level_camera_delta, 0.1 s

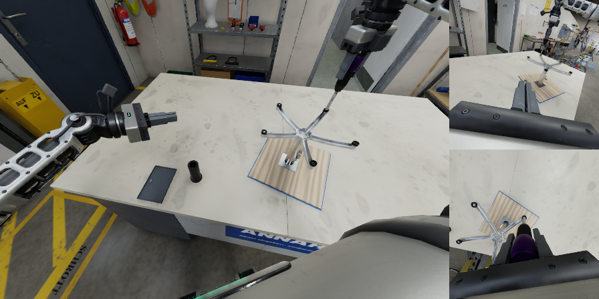R 380 233 504, 0 100 1, 95 0 30, 37. L -153 301 377, 87 19 45, 46 0 -89, 2. Base. Head -18 50. Camera 572, 0 77 64, 100 0 0

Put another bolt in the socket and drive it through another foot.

R500508500500500500490 L500500500500500500498 B500500500
